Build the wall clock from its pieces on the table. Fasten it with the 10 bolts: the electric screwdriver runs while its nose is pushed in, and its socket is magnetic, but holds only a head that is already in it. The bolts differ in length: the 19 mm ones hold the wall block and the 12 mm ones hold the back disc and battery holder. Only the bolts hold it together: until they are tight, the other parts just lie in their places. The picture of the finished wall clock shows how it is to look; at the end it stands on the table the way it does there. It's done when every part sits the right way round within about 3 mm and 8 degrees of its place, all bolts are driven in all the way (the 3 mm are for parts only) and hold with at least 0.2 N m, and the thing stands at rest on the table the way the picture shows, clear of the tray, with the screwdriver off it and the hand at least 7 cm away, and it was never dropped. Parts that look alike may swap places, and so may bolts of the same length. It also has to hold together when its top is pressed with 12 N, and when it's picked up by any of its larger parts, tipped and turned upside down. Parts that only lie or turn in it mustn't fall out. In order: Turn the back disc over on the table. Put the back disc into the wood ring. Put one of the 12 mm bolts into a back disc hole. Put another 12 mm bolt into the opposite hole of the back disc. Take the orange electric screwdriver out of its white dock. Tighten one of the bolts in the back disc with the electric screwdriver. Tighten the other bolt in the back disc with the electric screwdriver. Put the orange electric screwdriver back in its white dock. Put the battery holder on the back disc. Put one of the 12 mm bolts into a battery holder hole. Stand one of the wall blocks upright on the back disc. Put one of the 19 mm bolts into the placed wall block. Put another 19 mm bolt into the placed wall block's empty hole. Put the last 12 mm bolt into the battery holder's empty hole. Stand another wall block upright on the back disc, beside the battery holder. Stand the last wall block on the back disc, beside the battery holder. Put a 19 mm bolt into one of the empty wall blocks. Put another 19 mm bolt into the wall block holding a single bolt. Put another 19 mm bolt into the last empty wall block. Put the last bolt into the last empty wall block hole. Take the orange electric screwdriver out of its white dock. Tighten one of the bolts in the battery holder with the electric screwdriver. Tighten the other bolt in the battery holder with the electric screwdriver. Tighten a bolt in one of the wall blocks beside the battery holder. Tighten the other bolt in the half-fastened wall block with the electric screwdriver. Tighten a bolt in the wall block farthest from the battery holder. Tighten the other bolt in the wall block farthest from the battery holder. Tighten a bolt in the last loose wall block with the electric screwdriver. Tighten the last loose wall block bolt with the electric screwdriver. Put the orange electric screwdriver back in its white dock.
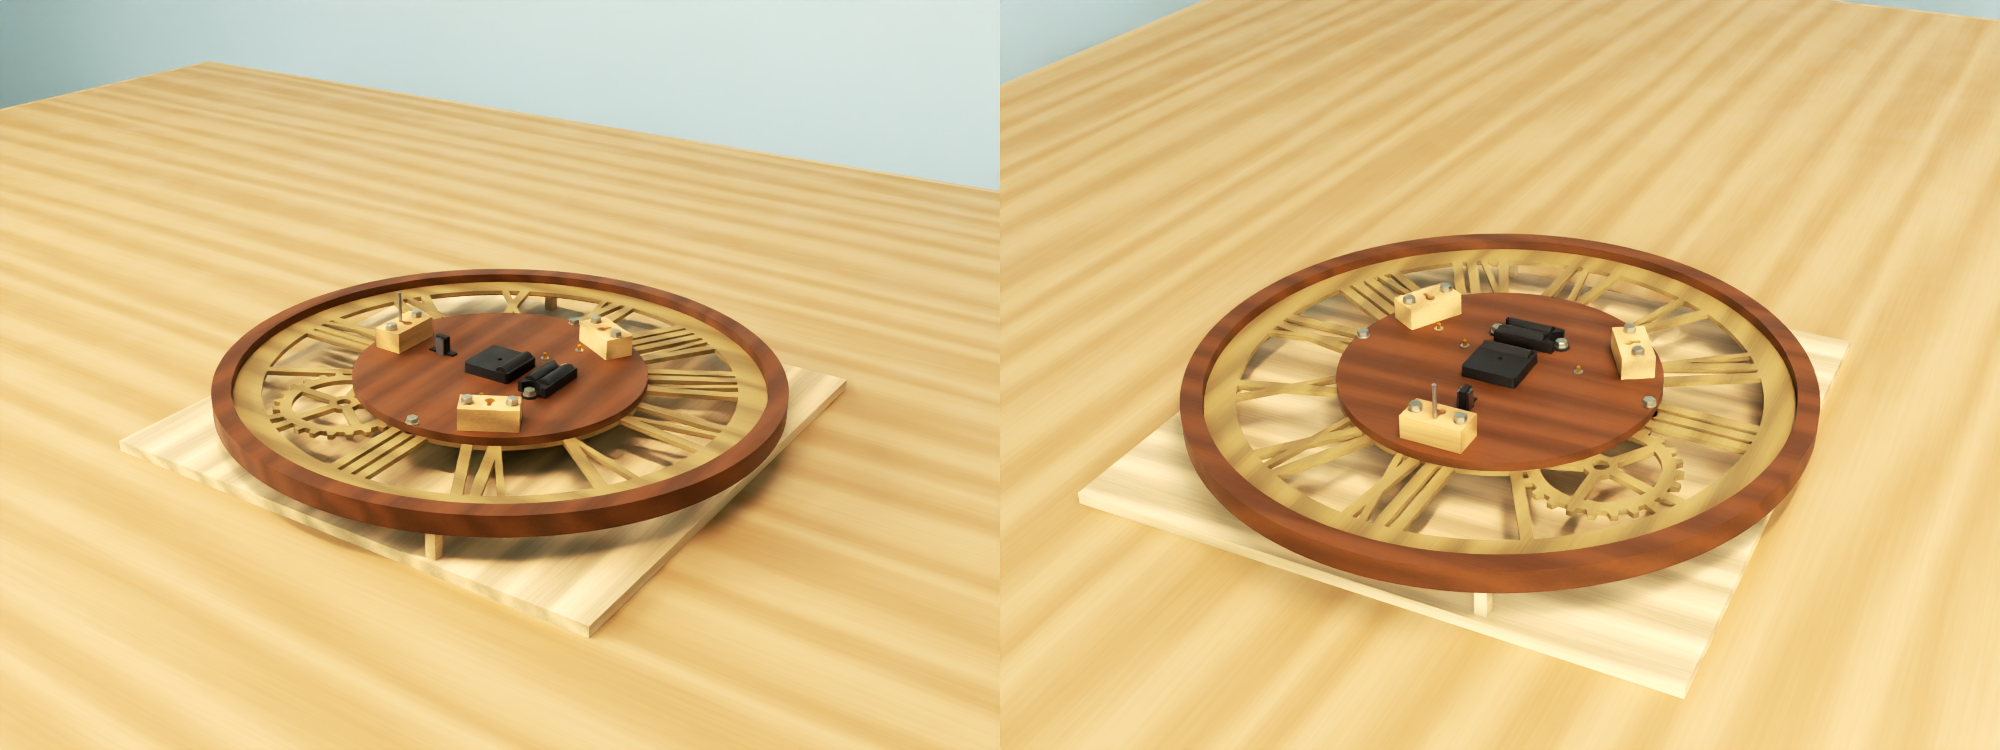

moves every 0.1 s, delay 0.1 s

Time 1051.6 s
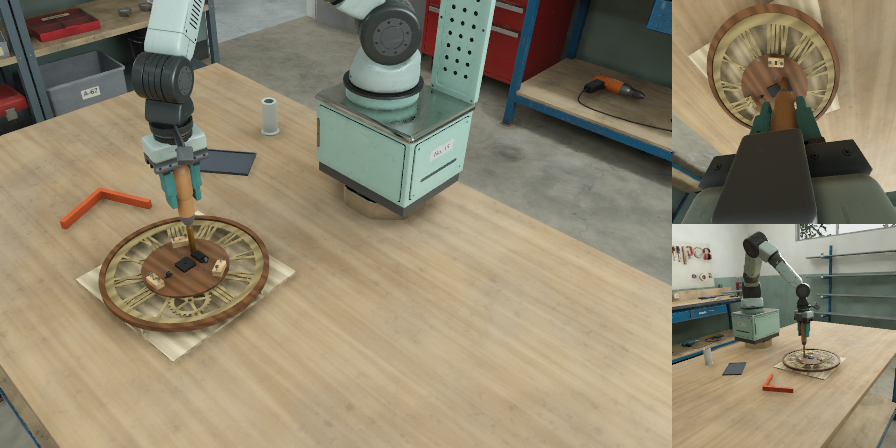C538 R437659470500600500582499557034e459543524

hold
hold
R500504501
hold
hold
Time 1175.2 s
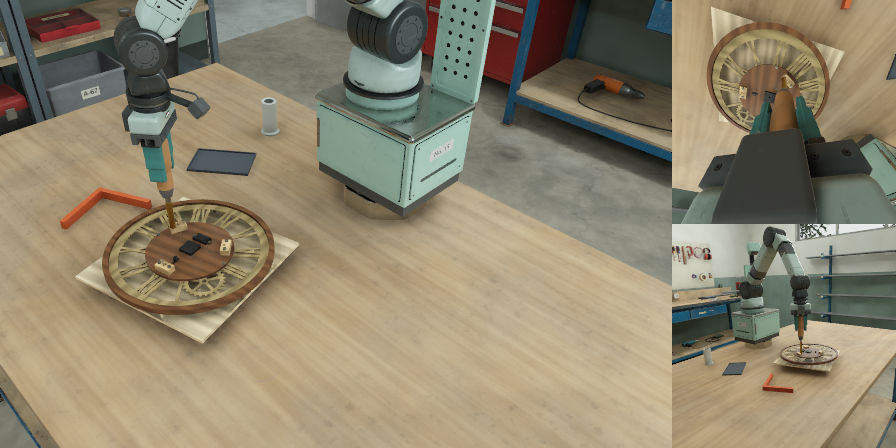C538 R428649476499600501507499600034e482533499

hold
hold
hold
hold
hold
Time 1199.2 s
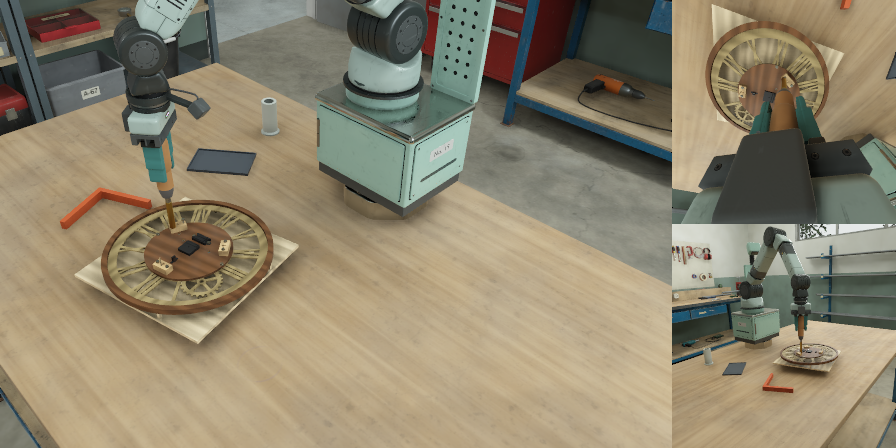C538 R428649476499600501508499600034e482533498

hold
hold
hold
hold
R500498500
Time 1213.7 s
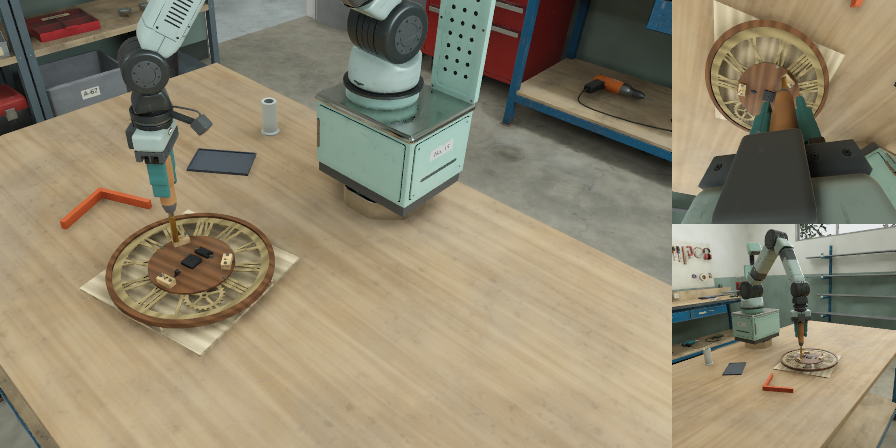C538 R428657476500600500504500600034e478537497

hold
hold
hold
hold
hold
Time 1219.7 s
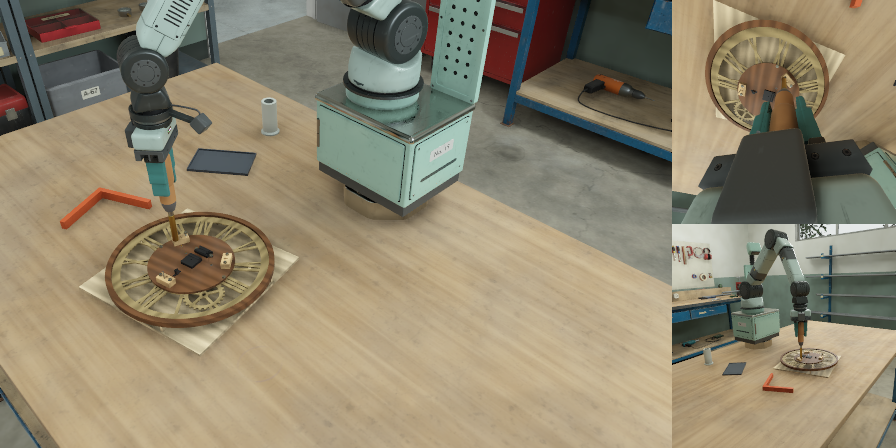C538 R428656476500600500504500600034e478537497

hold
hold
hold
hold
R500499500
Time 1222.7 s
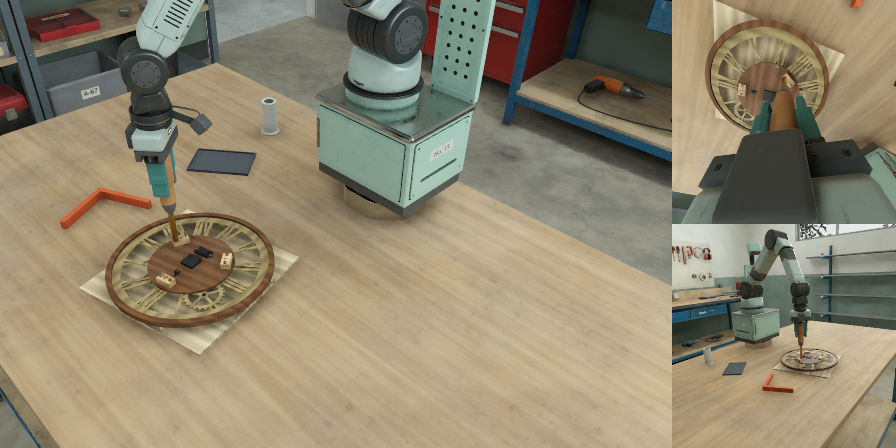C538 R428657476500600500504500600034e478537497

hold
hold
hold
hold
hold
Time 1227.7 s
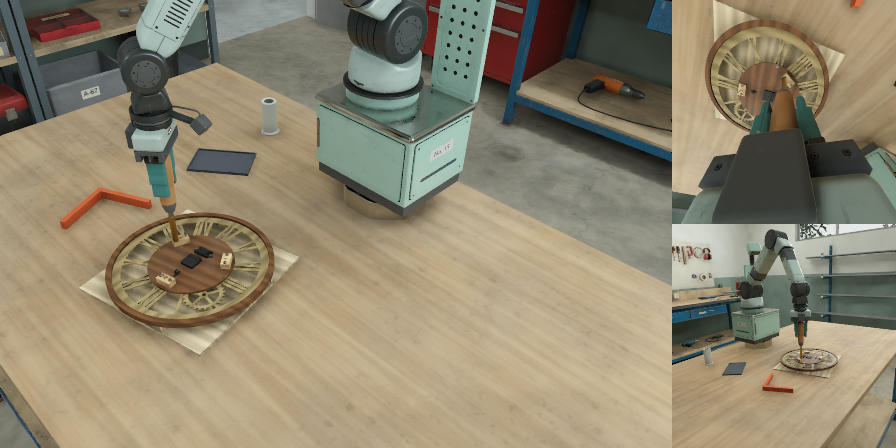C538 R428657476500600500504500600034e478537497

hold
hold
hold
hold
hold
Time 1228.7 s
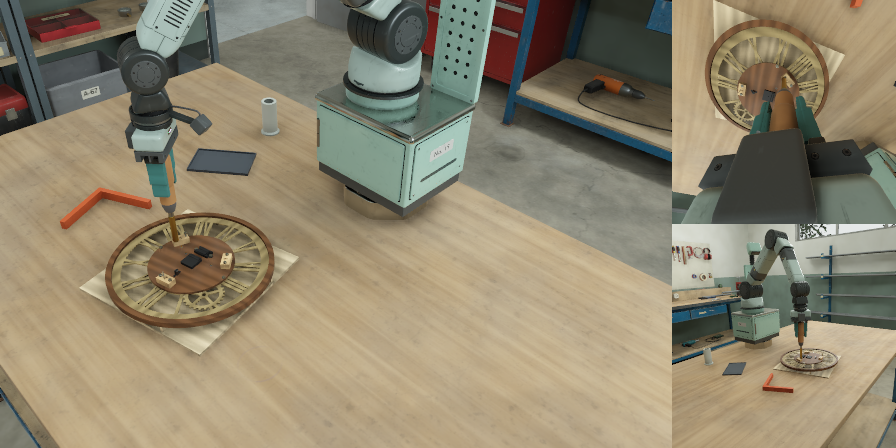C538 R428657476500600500504500600034e478537497

hold
hold
hold
hold
hold
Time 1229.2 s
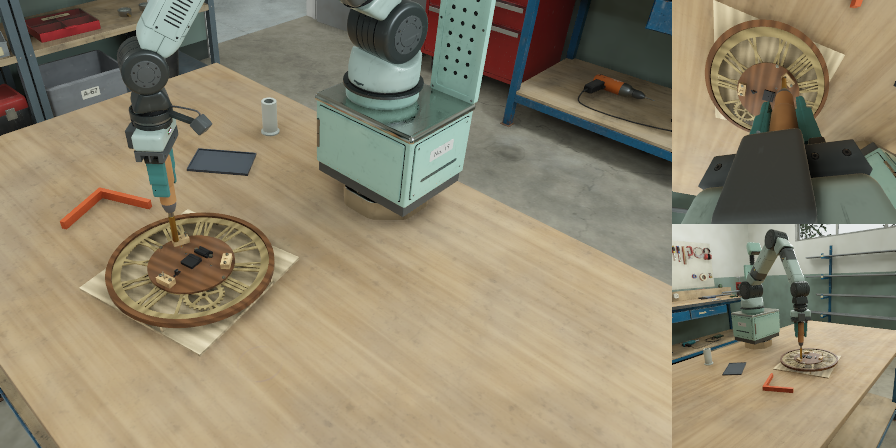C538 R428657476500600500504500600034e478537497

hold
hold
hold
hold
hold
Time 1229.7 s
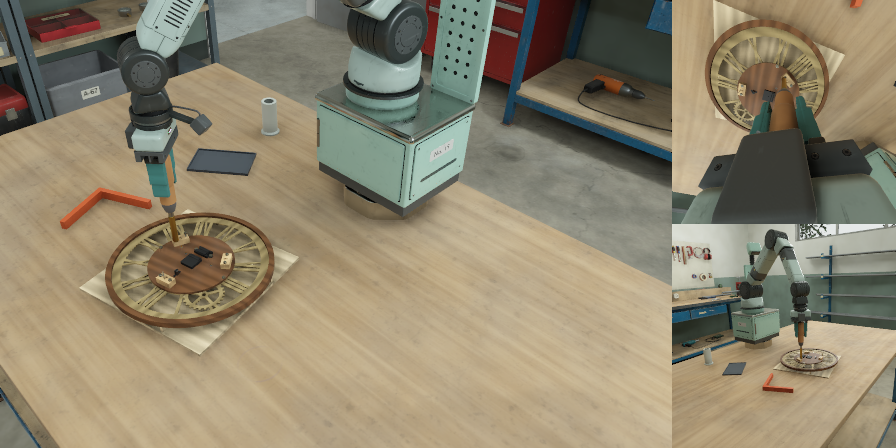C538 R428657476500600500504500600034e478537497

hold
hold
hold
hold
hold
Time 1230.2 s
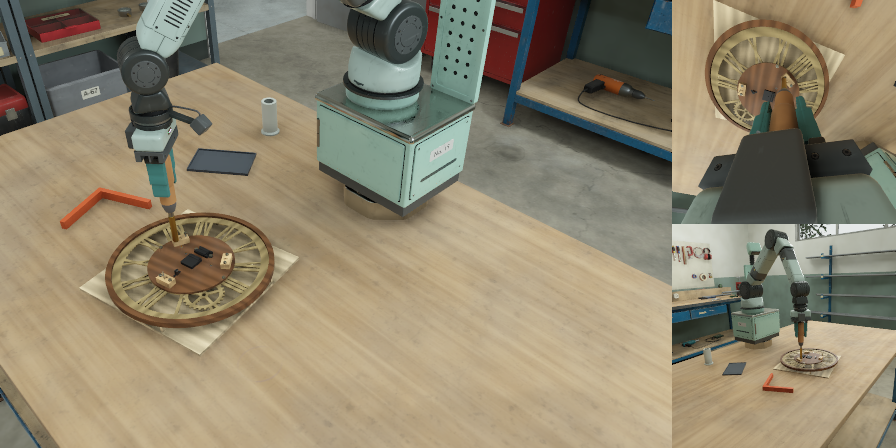C538 R428657476500600500504500600034e478537497

hold
hold
hold
hold
hold
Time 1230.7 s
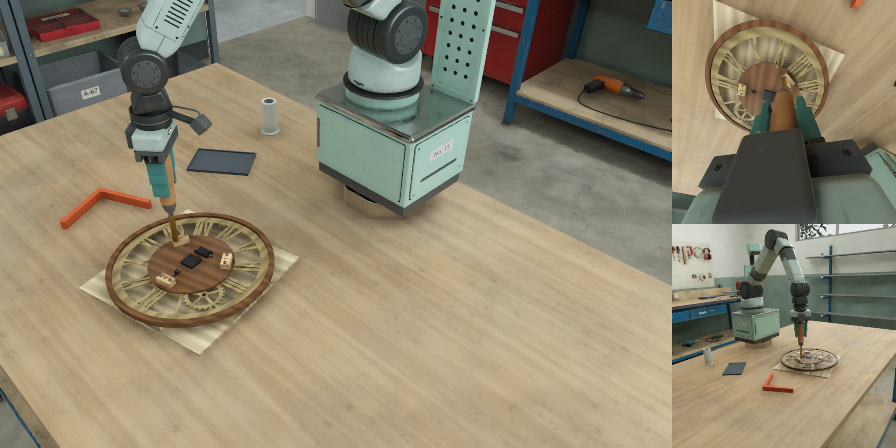C538 R428657476500600500504500600034e478537497

hold
hold
hold
hold
hold
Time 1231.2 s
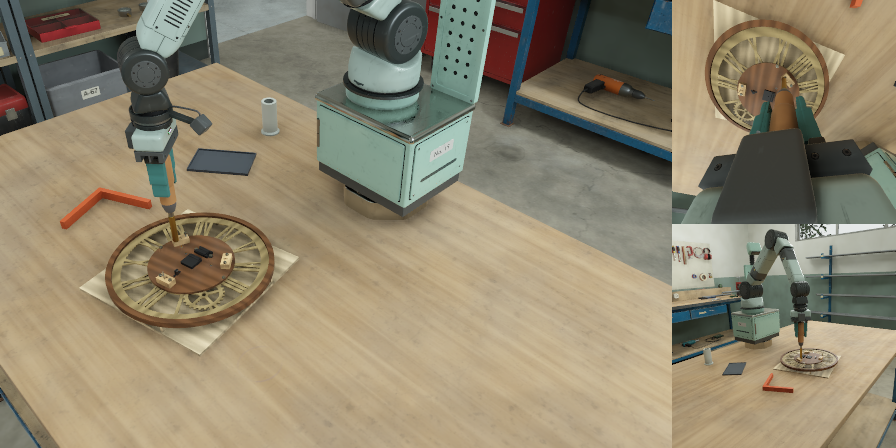C538 R428657476500600500504500600034e478537497

hold
hold
hold
hold
hold
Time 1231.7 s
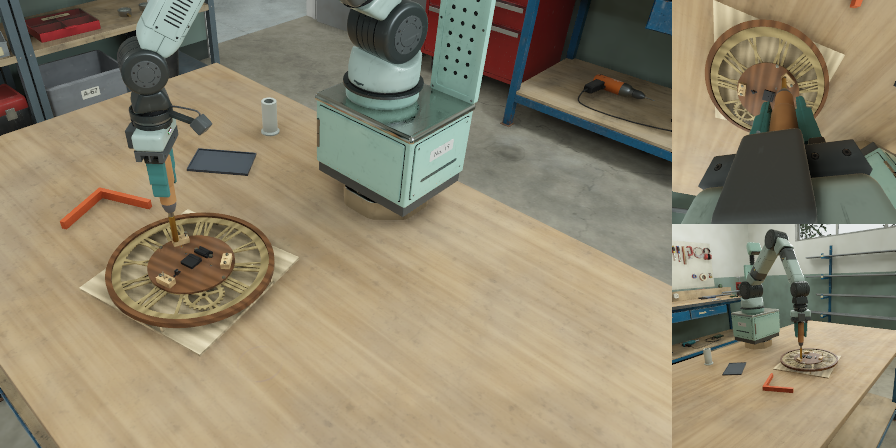C538 R428657476500600500504500600034e478537497

hold
hold
hold
hold
hold
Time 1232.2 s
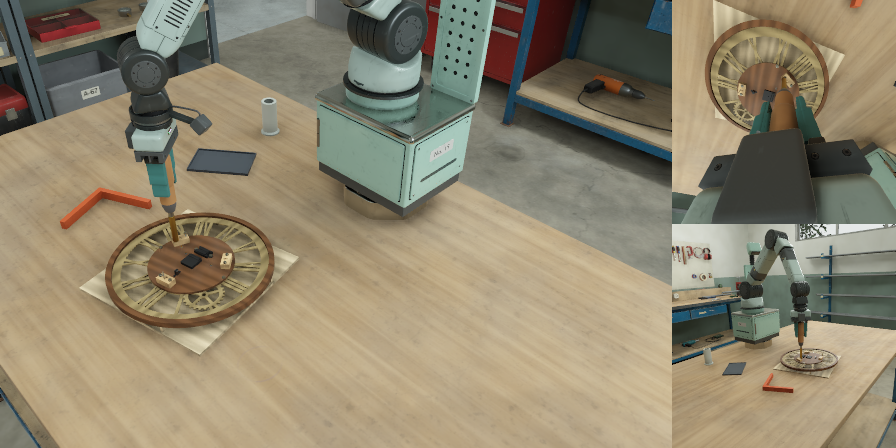C538 R428657476500600500504500600034e478537497

hold
hold
hold
hold
hold
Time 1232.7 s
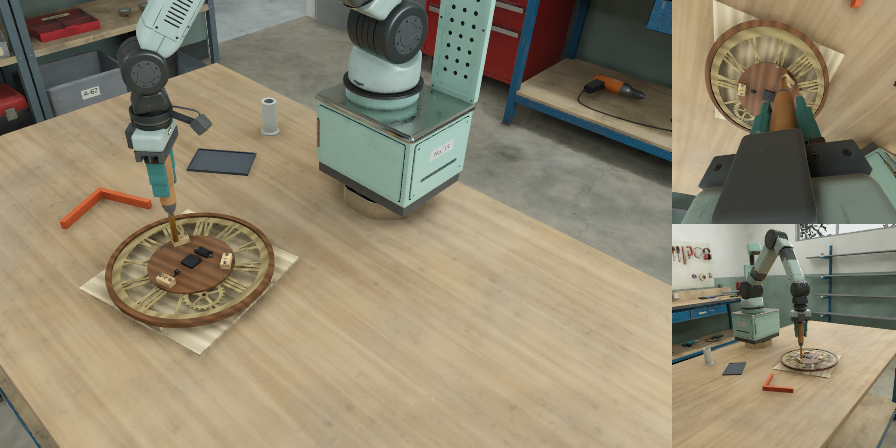C538 R428657476500600500504500600034e478537497

hold
hold
hold
hold
hold
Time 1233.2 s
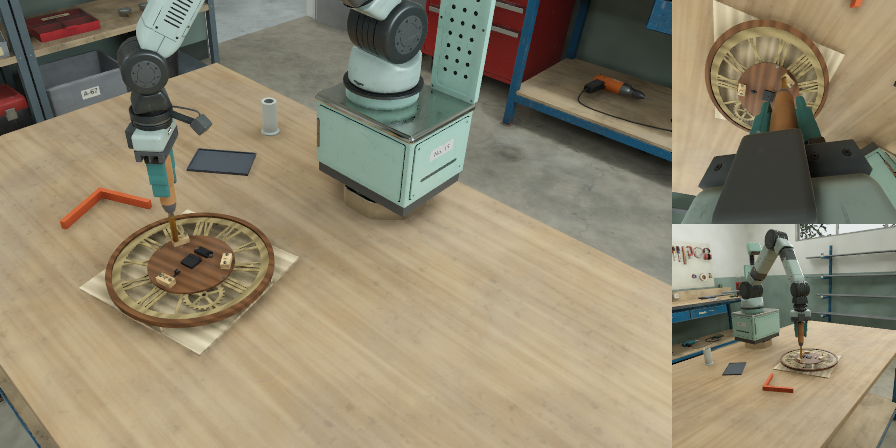C538 R428657476500600500504500600034e478537497

hold
hold
hold
hold
hold
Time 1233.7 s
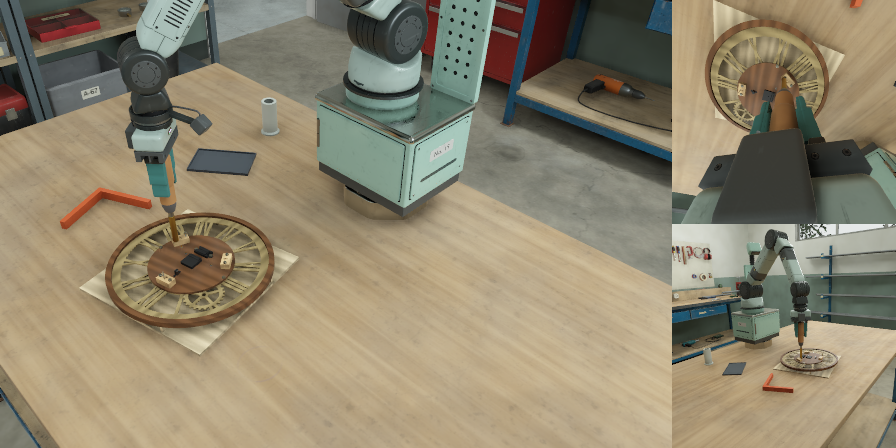C538 R428657476500600500504500600034e478537497

hold
hold
hold
hold
hold
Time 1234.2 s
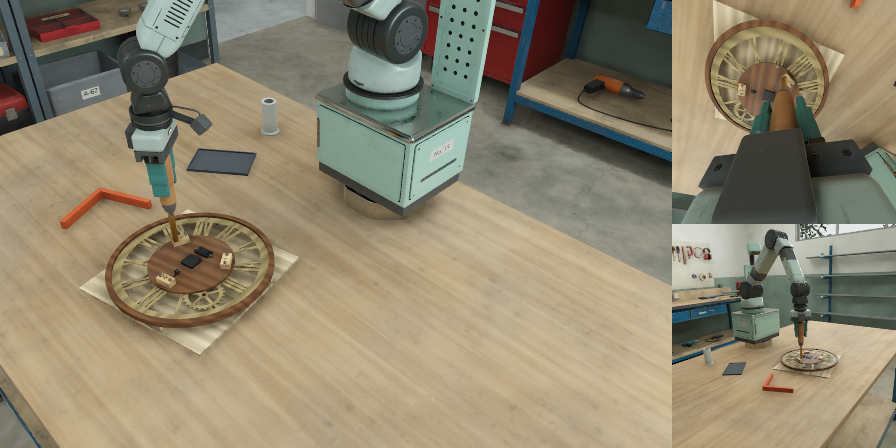C538 R428657476500600500504500600034e478537497

hold
hold
hold
hold
R501499499
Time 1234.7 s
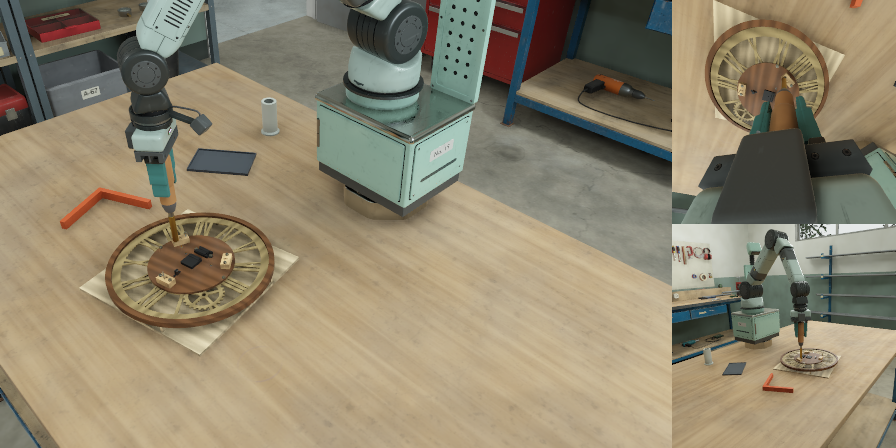C538 R428657476500600500504500600034e478537497

R501500499
hold
hold
hold
hold
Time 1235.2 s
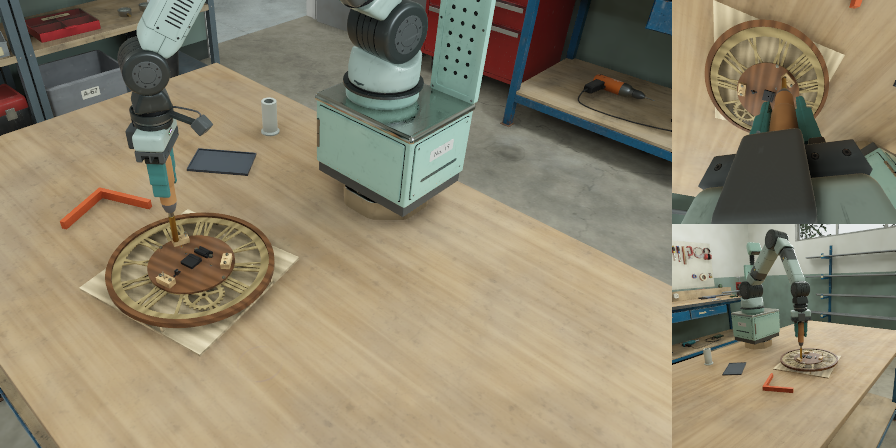C538 R428657476499600501504499600034e478537497

R501500499499500500500
hold
hold
hold
hold
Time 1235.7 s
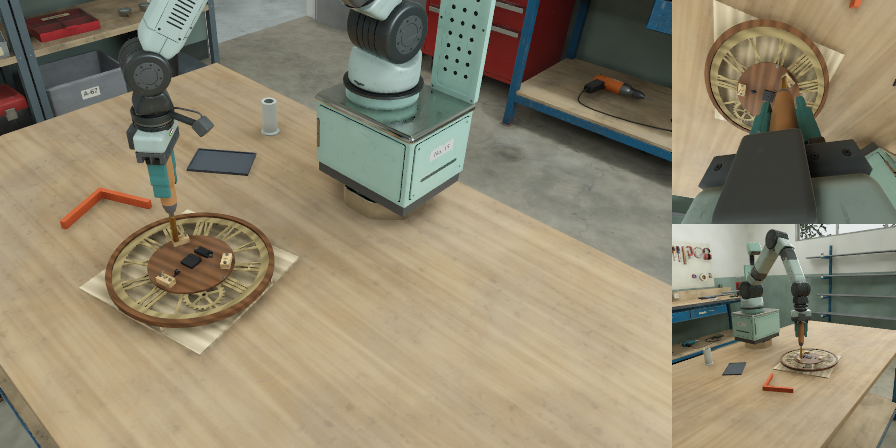C538 R428657475499600501504499600034e479537496

hold
hold
R500500501499500500500
R500500500
R501500500500500500500
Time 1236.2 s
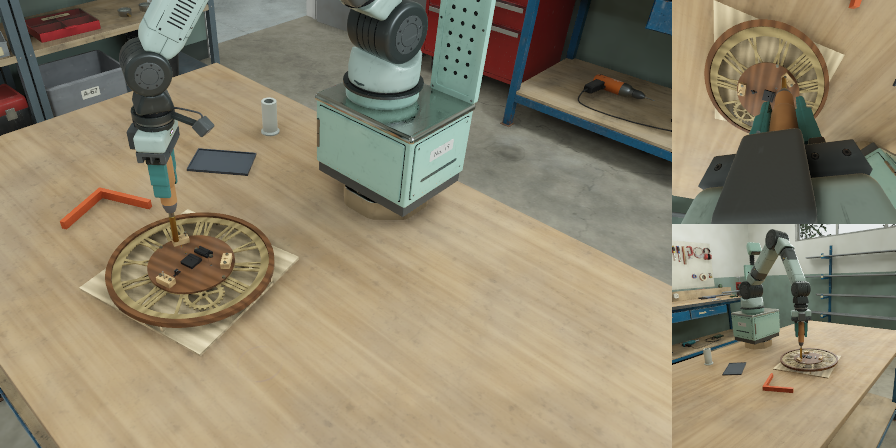C538 R428657475498600502504499600034e479537496

R501500499500500501500
R501500499501500501500
hold
R502501499
hold
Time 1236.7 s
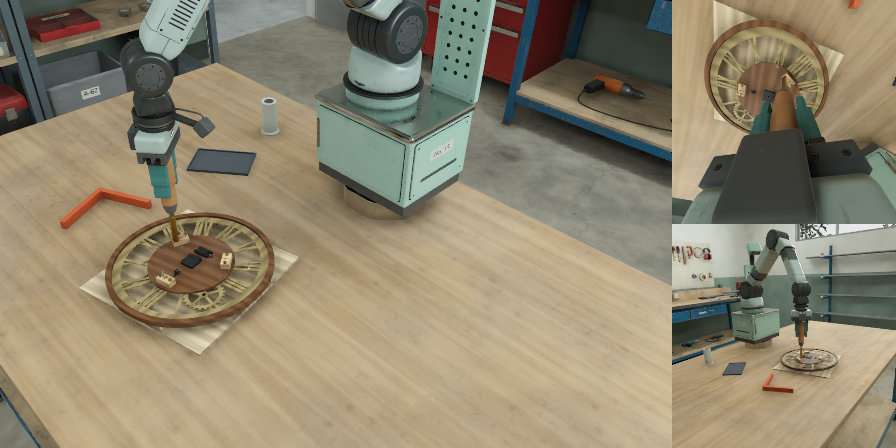C538 R429657475498600502505498600034e479537495

hold
hold
R501501499
hold
hold
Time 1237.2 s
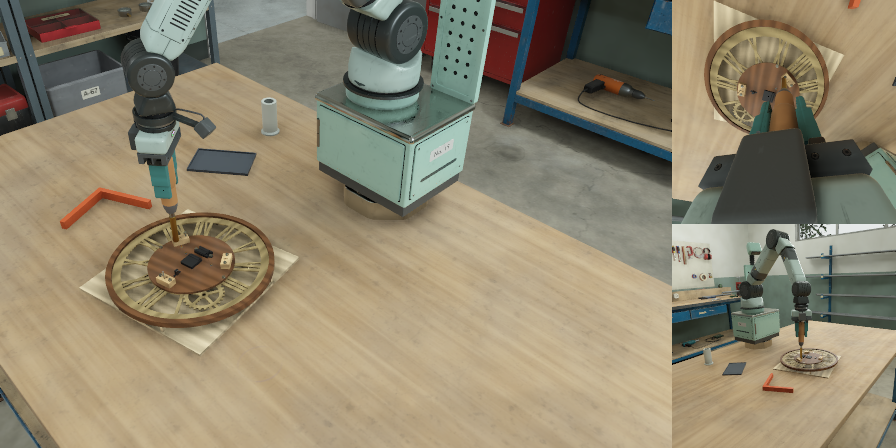C538 R429657475497600502505498600034e480537495

hold
hold
hold
hold
hold
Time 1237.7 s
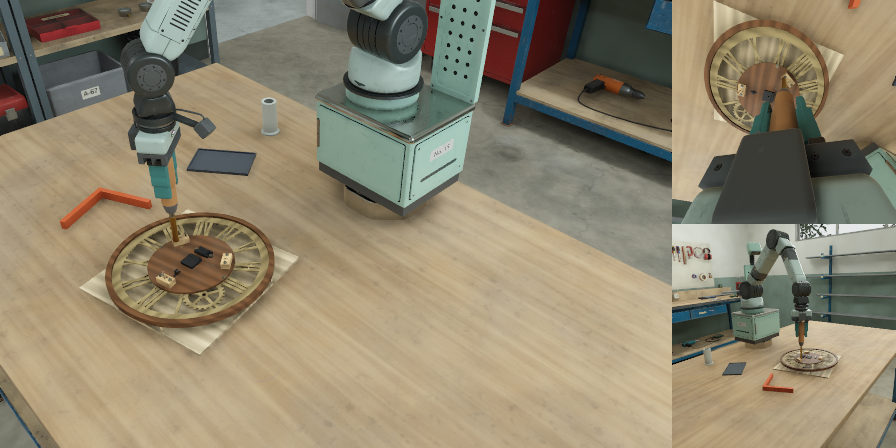C538 R429657475497600503505497600034e480537495

hold
hold
hold
hold
hold
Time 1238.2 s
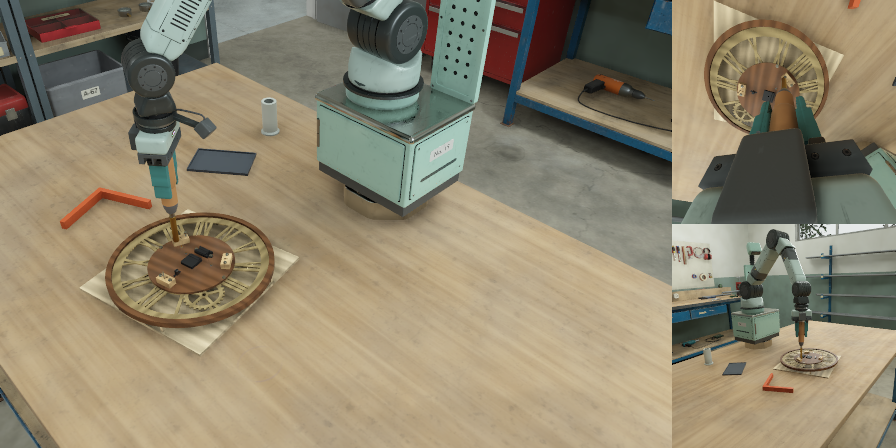C538 R429657475497600503504498600034e480537495

hold
R501500499
R501500498501500501500
R501500497
R502500497502500501500
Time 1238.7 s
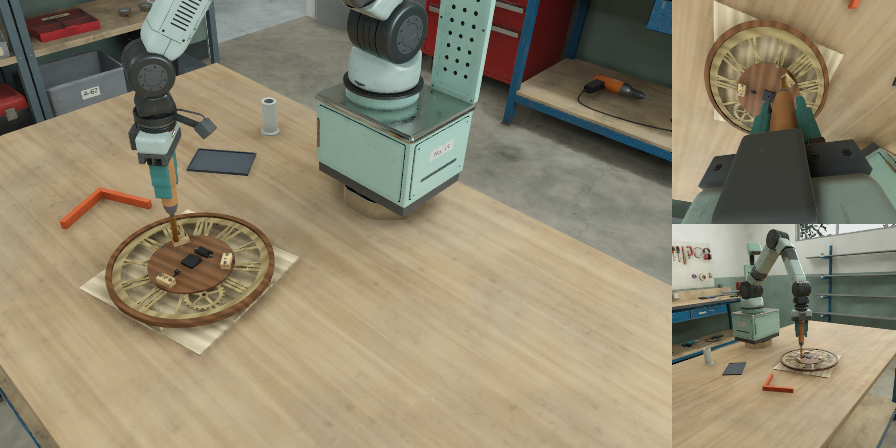C538 R429657475497600503505497600034e480537495

R502500497503500502500
R502501497
hold
hold
hold
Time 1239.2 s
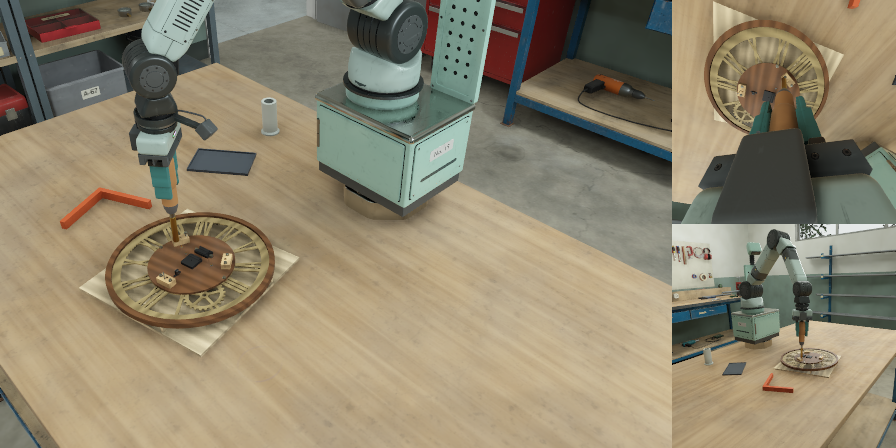C538 R429656474496600503505497600034e481536494

hold
hold
hold
hold
hold
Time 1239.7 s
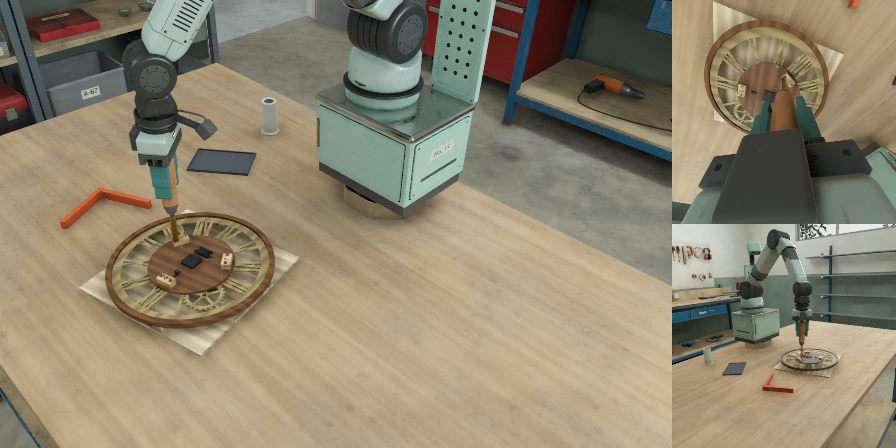C538 R429657474496600504505497600034e481536494

hold
hold
hold
hold
hold
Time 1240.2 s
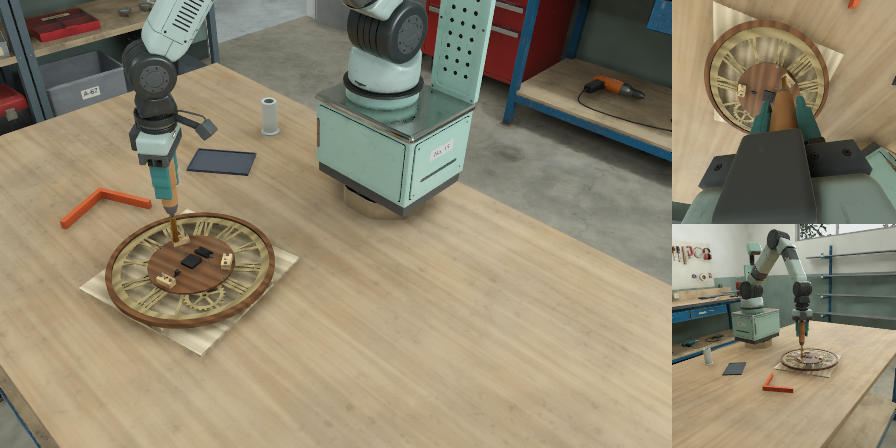C538 R429657474496600504505497600034e481536494

hold
hold
hold
hold
hold
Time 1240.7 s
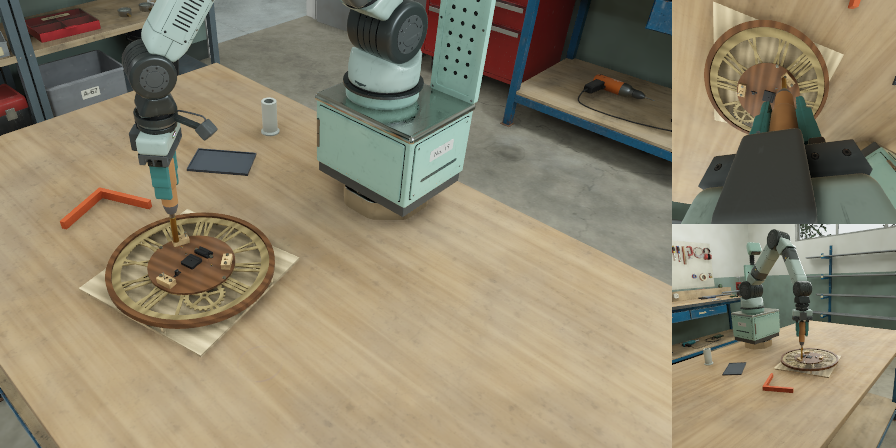C538 R429657474496600503505497600034e481537494

hold
hold
hold
hold
hold
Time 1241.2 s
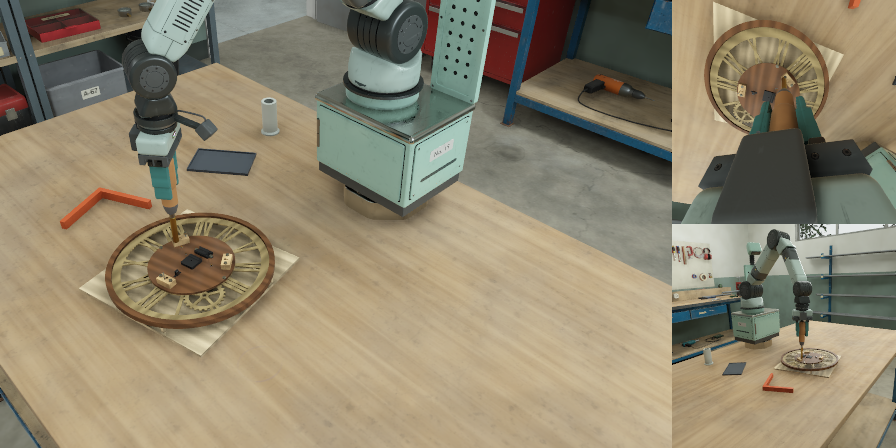C538 R429657474496600503505497600034e481537494

hold
hold
hold
hold
hold
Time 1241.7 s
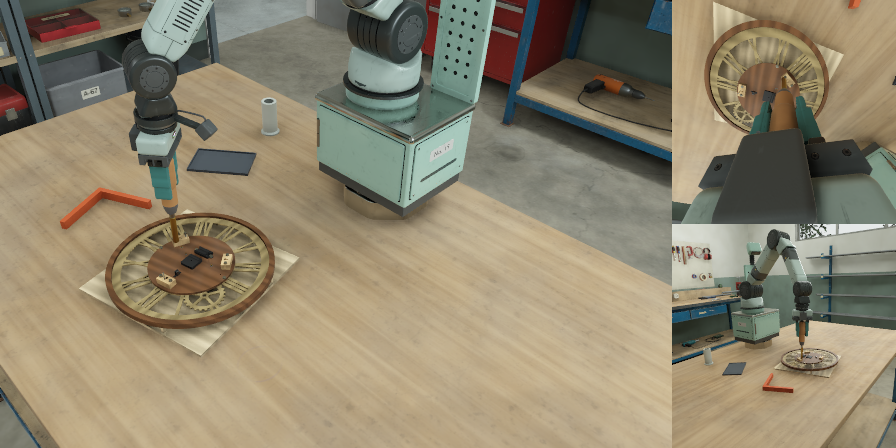C538 R429657474496600503505497600034e481537494

hold
hold
hold
hold
R500500500501500500500
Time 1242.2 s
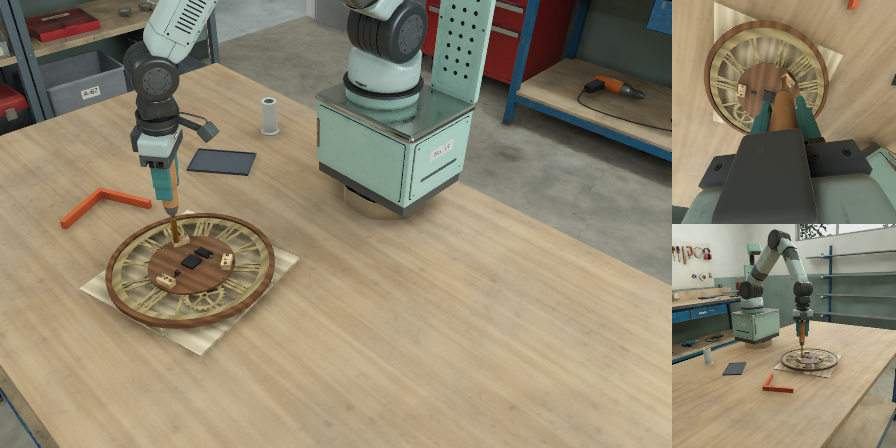C538 R430657474495600505505496600034e482537493

hold
hold
hold
hold
hold
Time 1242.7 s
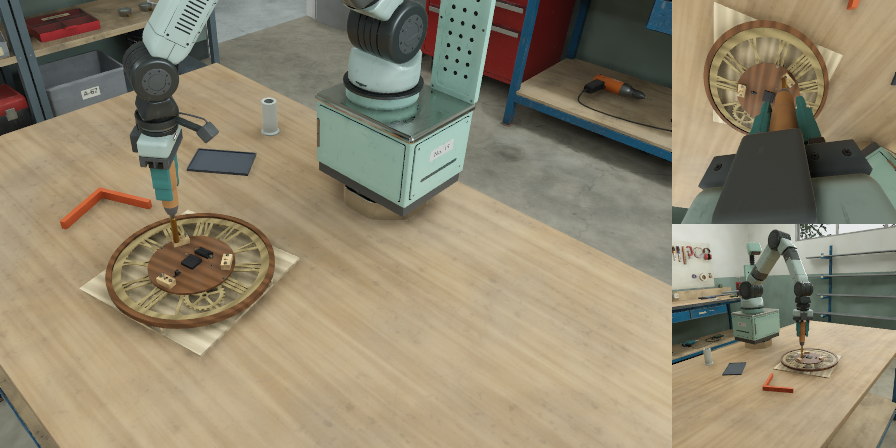C538 R429657474495600505505495600034e482537492

hold
hold
hold
hold
hold
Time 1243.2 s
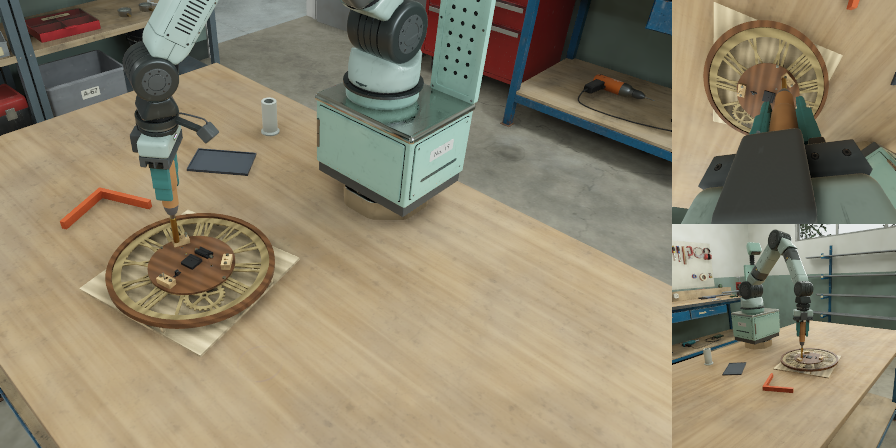C538 R429657474495600505505495600034e482537492

hold
hold
hold
hold
hold
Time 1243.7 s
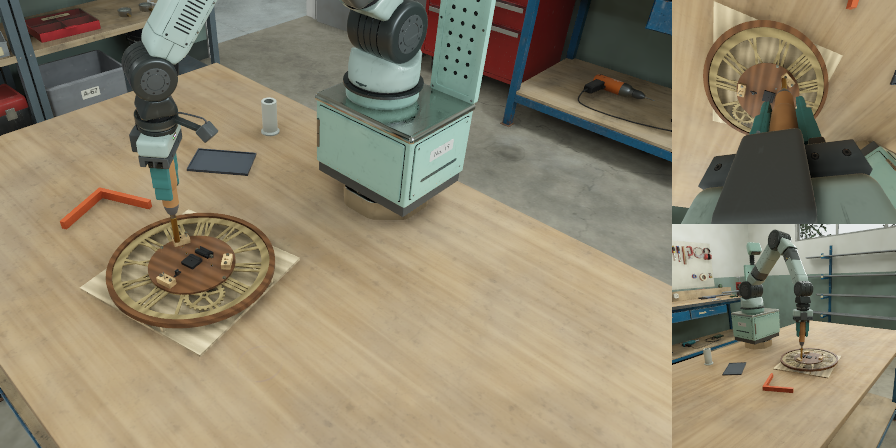C538 R429657474496600505505495600034e481537493

hold
hold
hold
hold
R500500501499500501500
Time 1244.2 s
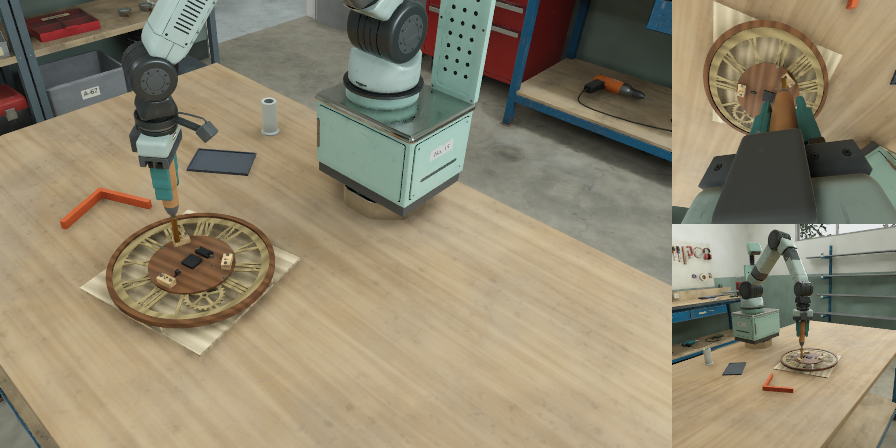C538 R429657474496600506505495600034e481537493

R499500501498500500500
R499501502
R499501502498500499500
R498501503497500499500
R498501503497500499500
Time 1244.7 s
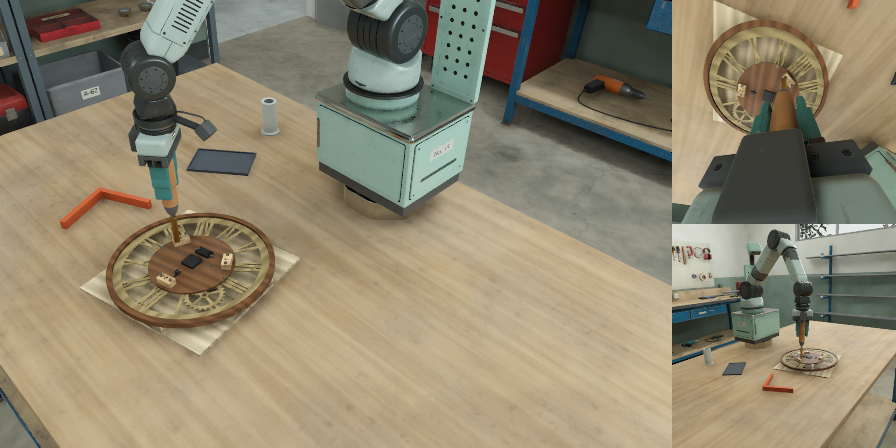C538 R429657474497600504504496600034e480537494

R498501503497500499500
R498501503497500499500
hold
hold
hold
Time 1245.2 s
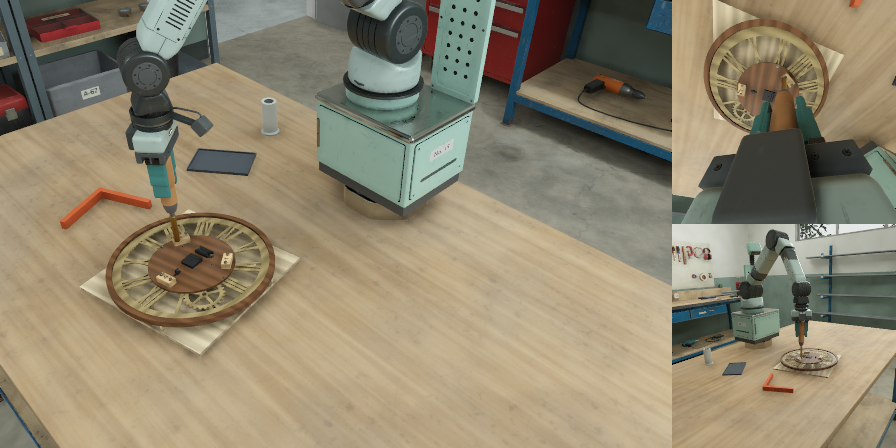C538 R428657475499600502504498600034e479537496

hold
hold
hold
hold
hold
